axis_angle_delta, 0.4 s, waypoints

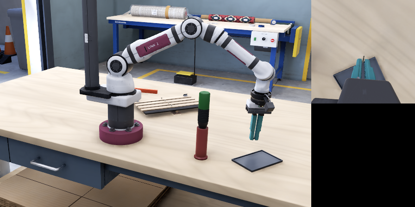R 107 -489 61, 7 6 -100, 47 -88 -2, 6. Camera -1171 -719 600, 85 42 -32, 44 -90 2

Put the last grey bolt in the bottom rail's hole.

position: 8.8 11.3 3.5; rotation: -0.20 0.83 0.52 19.9; gripper: 0.0
